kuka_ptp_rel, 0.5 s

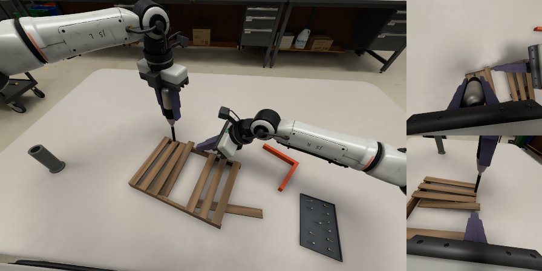R joints 67 29 -85 94 -104 42 -11, 510 58 41, 22 65 -72, 95 -31 1, 0. L joints 99 29 -94 79 -84 90 26, 545 158 160, 4 0 -100, -40 -92 -1, 36. Torso joints 303. Base. Head 6 48. Camera 146 9 510, 67 7 -74, 11 -99 0

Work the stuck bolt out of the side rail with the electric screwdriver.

L: GRIP(0.5)
